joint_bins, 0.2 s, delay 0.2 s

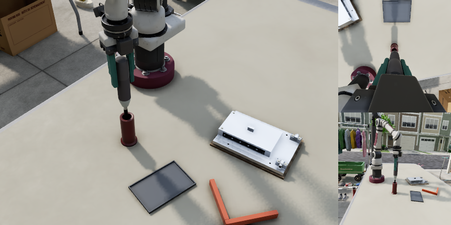R joints 60 6 115 -19 69 -59, 160 -277 226, 0 -1 -100, -34 -94 0, 33. Camera 716 -785 821, -45 57 -69, 77 63 1

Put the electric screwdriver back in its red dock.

128 134 134 133 113 133 0
